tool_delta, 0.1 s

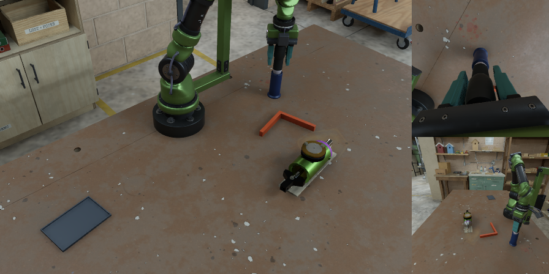R 246 729 1237, 0 100 0, 100 0 -3, 49. Camera 871, 0 65 76, 100 0 0

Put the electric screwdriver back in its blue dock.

R500500500500500500506
